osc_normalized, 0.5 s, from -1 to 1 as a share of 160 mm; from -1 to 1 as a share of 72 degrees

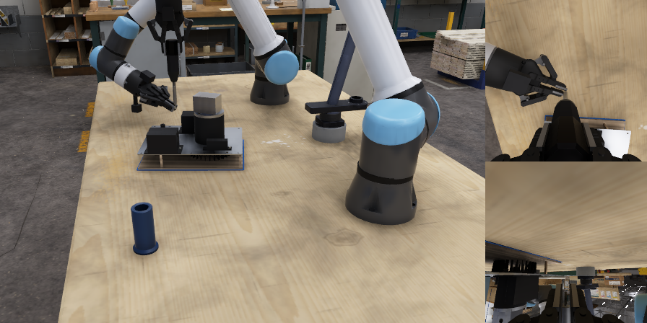R 460 -208 76, -72 53 -46, -59 -80 1, 8. L 439 -190 259, -1 -2 -100, -98 17 1, 34. Camera 562 1199 510, -22 -88 -41, -97 24 0

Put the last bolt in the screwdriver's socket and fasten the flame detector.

[0.076, -0.324, 0.059, -0.078, -0.047, -0.061, 0.79, 0.033, 0.314, 0.135, 0.002, 0.006, 0.000, 0.44]
